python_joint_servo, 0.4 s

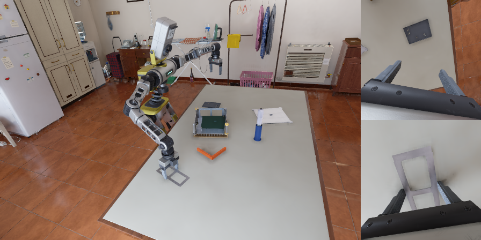R joints 71 80 -101 67 -81 62 4, 359 -597 12, 0 0 -100, 33 94 0, 81. L joints 89 76 -70 112 -82 108 -83, 366 361 273, -1 0 -100, -87 50 0, 97. Torso joints 388. Base. Camera 818 -1332 873, -38 77 -52, 92 39 -9
right.servo_j([1.245, 1.391, -1.766, 1.161, -1.407, 1.076, 0.070])
right.gripper.move(0.081)
left.servo_j([1.562, 1.334, -1.214, 1.952, -1.438, 1.891, -1.455])
left.gripper.move(0.097)
torso.move(0.388)
base.move(0.000, 0.000, 0.000)

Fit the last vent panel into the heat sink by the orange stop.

right.servo_j([1.283, 1.425, -1.742, 1.203, -1.438, 1.131, 0.086])
right.gripper.move(0.070)
left.servo_j([1.562, 1.333, -1.214, 1.953, -1.440, 1.893, -1.454])
